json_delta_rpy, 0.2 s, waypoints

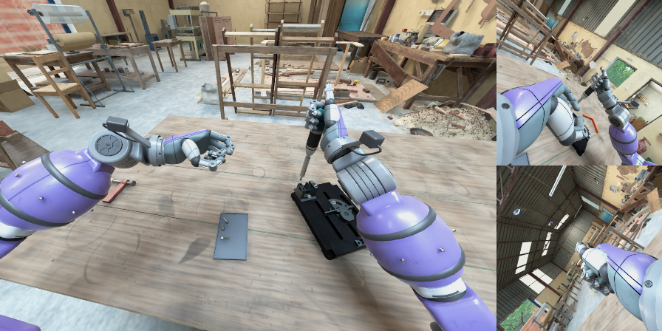R 592 -32 356, 44 88 16, 87 -46 15, 0, tips 54 100 78, 22 35 61, 5 32 59, -11 29 55. L 443 102 286, -27 -93 -25, -96 29 -3, 6, tips 18 -32 106, 18 -62 108, 7 -44 74, -10 -41 66. Base. Head 10 42. Camera 182 15 515, 73 13 -67, 18 -98 0

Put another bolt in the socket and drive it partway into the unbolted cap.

{"right": {"position": {"x": 8.3, "y": -15.7, "z": -14.3}, "rotation": {"roll": -1.1, "pitch": 1.1, "yaw": -3.0}, "thumb": {"thumb_x": -0.1, "thumb_y": 0.0, "thumb_z": 0.1}, "index": {"index_x": -0.3, "index_y": 2.3, "index_z": -1.6}, "middle": {"middle_x": -0.1, "middle_y": 4.5, "middle_z": -3.0}, "ring": {"ring_x": -0.2, "ring_y": 3.2, "ring_z": -3.6}}, "left": {"position": {"x": 0.0, "y": 1.5, "z": 0.2}, "rotation": {"roll": 5.3, "pitch": -1.5, "yaw": -0.1}, "thumb": {"thumb_x": -0.1, "thumb_y": 0.2, "thumb_z": 0.0}, "index": {"index_x": 0.0, "index_y": 0.0, "index_z": -0.1}, "middle": {"middle_x": 0.0, "middle_y": -0.1, "middle_z": -0.7}, "ring": {"ring_x": 0.0, "ring_y": 0.0, "ring_z": 0.1}}, "base": {"forward": -0.1, "left": -0.2, "turn_left": 0.0}}
